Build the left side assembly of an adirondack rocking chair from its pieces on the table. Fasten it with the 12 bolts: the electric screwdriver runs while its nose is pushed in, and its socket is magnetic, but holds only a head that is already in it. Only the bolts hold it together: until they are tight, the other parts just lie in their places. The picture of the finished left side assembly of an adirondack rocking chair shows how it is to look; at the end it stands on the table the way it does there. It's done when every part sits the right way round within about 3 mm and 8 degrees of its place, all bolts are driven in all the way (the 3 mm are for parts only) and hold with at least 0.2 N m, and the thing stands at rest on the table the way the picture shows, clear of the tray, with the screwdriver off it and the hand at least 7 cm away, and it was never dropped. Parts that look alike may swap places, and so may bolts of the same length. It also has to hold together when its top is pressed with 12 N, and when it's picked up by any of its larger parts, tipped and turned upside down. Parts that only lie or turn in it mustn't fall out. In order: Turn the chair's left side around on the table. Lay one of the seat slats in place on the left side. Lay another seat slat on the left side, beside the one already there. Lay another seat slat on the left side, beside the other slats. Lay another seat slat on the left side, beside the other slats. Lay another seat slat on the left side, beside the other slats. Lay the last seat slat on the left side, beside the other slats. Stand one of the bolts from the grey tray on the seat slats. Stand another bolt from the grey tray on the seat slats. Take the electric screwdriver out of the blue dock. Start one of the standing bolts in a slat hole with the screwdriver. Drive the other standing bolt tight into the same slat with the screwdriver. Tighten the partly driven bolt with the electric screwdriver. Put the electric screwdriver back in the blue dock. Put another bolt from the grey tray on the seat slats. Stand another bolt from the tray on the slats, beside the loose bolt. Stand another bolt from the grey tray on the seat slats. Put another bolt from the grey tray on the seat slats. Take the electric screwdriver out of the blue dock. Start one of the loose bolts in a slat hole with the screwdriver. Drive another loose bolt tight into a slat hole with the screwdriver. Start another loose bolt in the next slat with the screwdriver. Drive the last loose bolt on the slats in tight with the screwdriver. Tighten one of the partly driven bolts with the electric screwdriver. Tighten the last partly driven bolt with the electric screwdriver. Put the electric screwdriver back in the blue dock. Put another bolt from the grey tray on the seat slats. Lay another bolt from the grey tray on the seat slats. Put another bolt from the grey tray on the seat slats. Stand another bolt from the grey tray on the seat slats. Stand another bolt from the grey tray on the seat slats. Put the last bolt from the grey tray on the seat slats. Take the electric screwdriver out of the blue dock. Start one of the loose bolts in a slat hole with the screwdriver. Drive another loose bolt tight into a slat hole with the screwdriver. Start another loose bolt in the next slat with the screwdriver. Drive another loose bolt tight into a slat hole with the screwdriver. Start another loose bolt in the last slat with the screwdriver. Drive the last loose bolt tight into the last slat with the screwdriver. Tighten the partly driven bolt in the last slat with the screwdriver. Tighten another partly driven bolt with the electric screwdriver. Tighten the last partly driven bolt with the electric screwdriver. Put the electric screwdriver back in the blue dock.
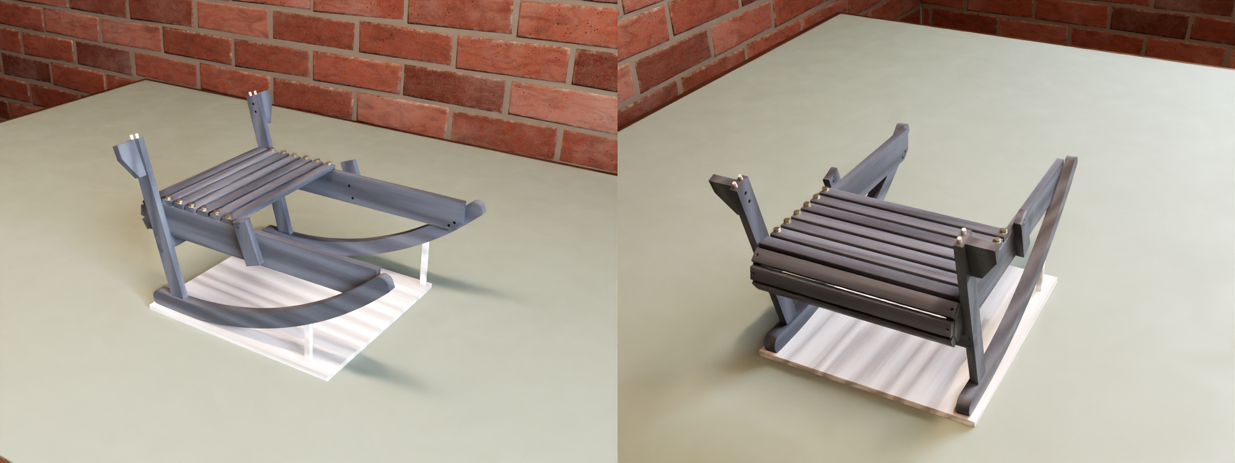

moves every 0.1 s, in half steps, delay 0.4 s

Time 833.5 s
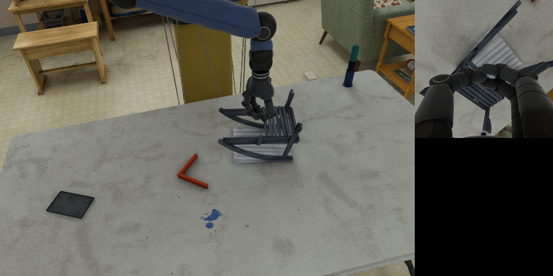C542 R536712515501600500435501576000t500494657i515504659m485505659e433588522

R560534518500504500500
R541532512499504499500
R524534509
R511528505499502499500
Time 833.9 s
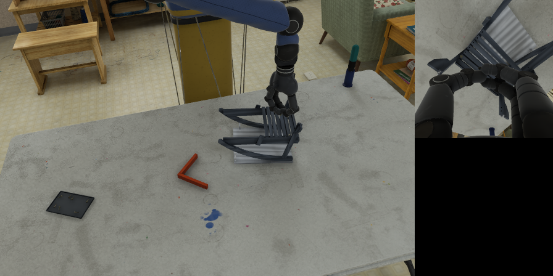C542 R554712519501600499438501578000t500494657i515504659m485505659e454586525

R504518504
hold
hold
hold
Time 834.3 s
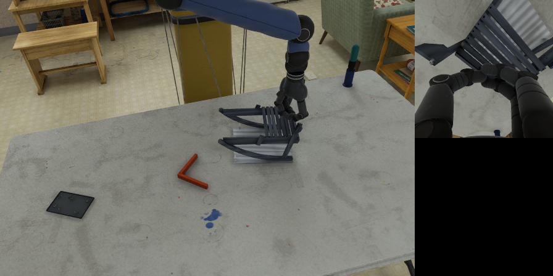C542 R564721522501600499440501580000t500494657i515504659m485505659e464593527

hold
R500498503499500501500
hold
hold
R501498501
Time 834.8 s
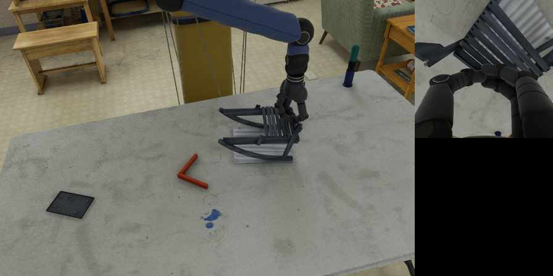C542 R565723522501600499440501580000t500494657i515504659m485505659e465595527

hold
hold
hold
hold
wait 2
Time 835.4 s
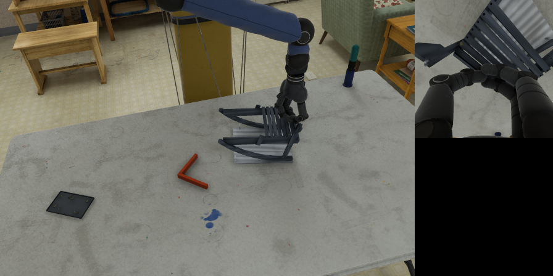C542 R565723522500600499440501580000t500494657i515504659m485505659e465594527

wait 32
R502500504
R503504503
R501510501
R501512501501502501500
R501512501
R503508500500500500500
R501504501
R500502503
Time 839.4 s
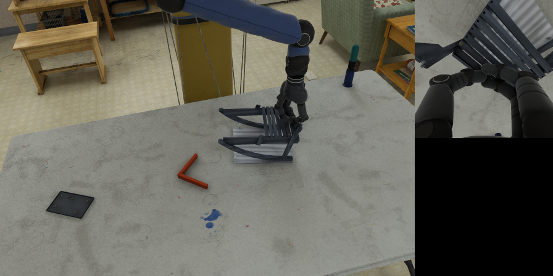C542 R565725522500600499440501580000t500494657i515504659m485505659e466595527

hold
hold
hold
hold
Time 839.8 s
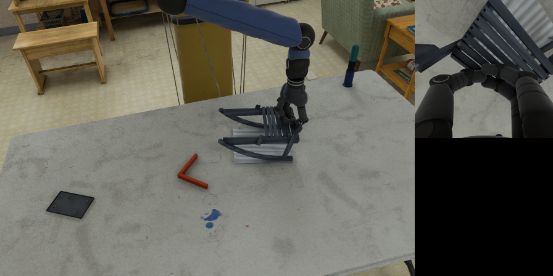C542 R565727522500600499441500580000t500494657i515504659m485505659e466597528

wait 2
Rt500501499i500501500m500498499
Rt500501500m500499500
Rt500500501
hold
Ri500501501m500500499
Rt500497500i500504501m500503500
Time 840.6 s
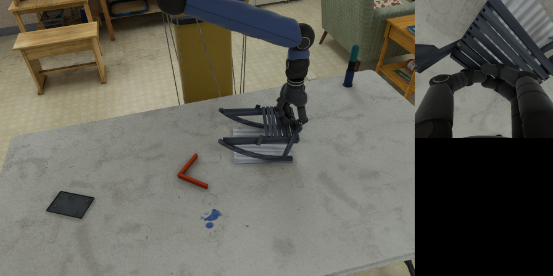C542 R565727522500600499441501580000t500494657i515504659m485505659e466597528

Rt500493500i500507501m500506500
Rt500492500i500507500m500507500
Ri500505500
hold
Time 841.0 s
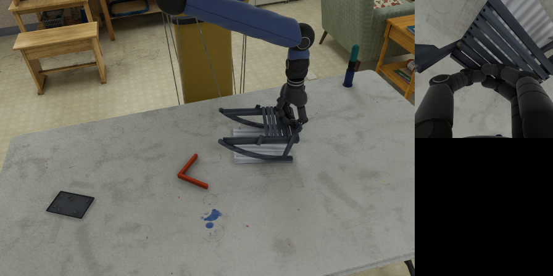C542 R565727522500600499441501581000t500493658i515506659m485506660e466597528

hold
hold
hold
R502494504
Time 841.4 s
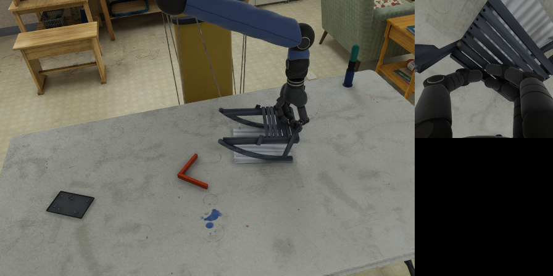C542 R565727522500600499441501581005t500485658i515513660m485513660e466597528

R502490504
R501484501
R501478501
R501474501
R501478501
R503484503
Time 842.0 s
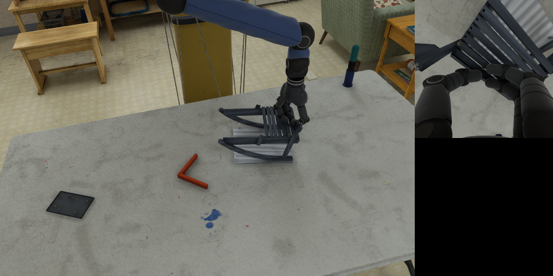C542 R565726522500600499441501581006t500485658i515513660m485513660e466597528

R502490504
R502494504
hold
hold
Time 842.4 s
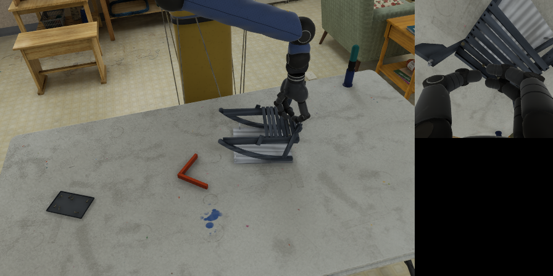C542 R565721521500600499441501581006t500485658i515513660m485513660e465594527

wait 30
R494492500
R486484498
R473474494
R459464491501498501500
R446452485e460438490
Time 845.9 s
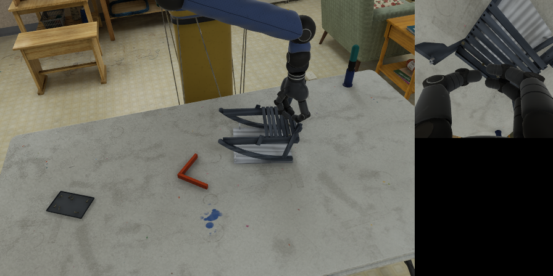C542 R565721522500600499441501581006t500485658i515513660m485513660e465593527

R436444483501498501500e453420491
R429436479500498503500
R423438482
R422432478501498501500
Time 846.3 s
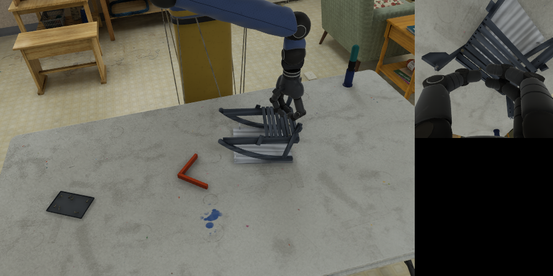C542 R559716520500600499440500580006t500485658i515513660m485513660e459590526

R417446480502496504500t500498500i500503500m500503500
R414458477t500489500i500511500m500511500
R410470473502498504500t500488500i500512500m500512500e425474501
R404482473t500491501
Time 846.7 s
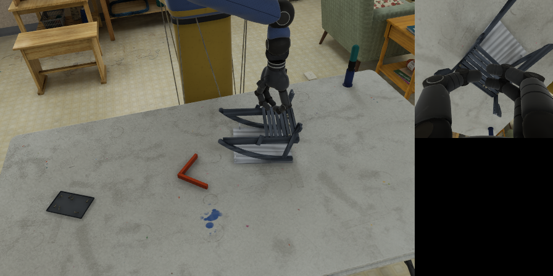C542 R543703516499600499439500579006t500485658i515513660m485513660e445575524

R402490476502498504500t500497500
R398494477502496504500t500499500
R396496479e415492508
R397496475500498503500
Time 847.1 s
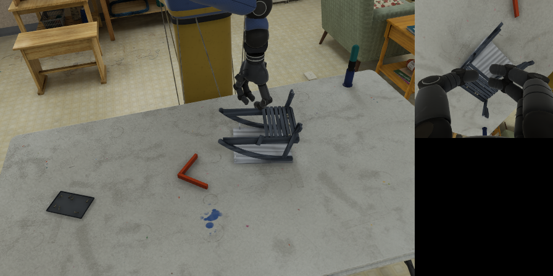C542 R524694511497600500438499578023t500476658i515522660m485522660e427567524

R399496473500498503500
R397500472502498504500e423498518
R397498472
R397498475500498503500
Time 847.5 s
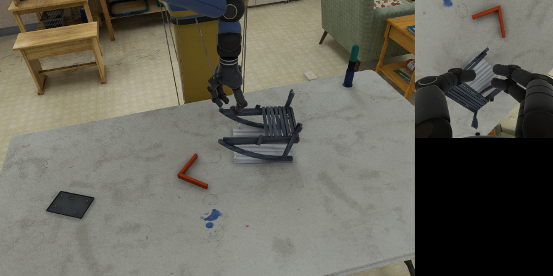C542 R504693506496600500436497577030t500473658i515526660m485526660e408565526

R398496477500496503500e427496522
R400498477
R403496474500498503500
R403498474e441500524
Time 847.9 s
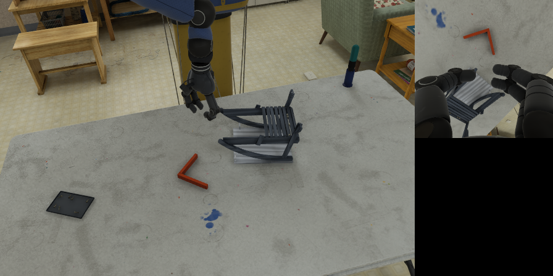C542 R478693499494600501435495576031t500473658i515526660m485526660e390563530

R403498474499498504500
R403498474499498504500
R403496474500498503500
R400496474500498503500e450502527
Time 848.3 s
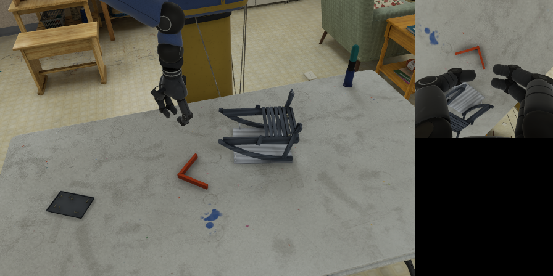C542 R456693494493600501433494574031t500473658i515526660m485526660e374562536

R402496476500498503500
R400496474500498503500
R399496473499498504500
R396496473499498504500e462502525
